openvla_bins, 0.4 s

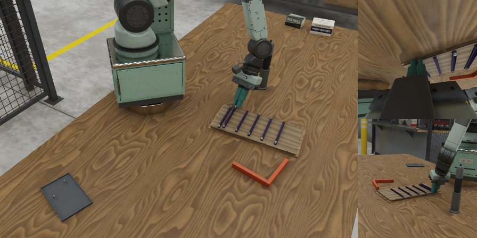R 228 -62 1279, -29 89 34, 75 44 -50, 6. Camera 809, 1 -76 -65

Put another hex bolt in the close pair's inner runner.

128 130 130 128 128 128 0
